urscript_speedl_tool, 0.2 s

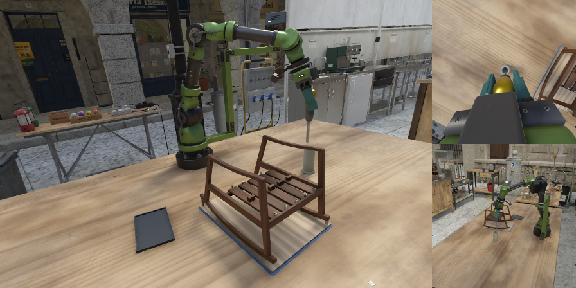R 311 164 739, 32 94 -13, -37 0 -93, 38. Camera 416, -3 35 94, 100 9 0

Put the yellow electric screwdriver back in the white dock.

speedl(in_tool([-0.058, -0.017, 0.187, 0.01, 0.02, -0.01]), a=5)
rq_move(179)
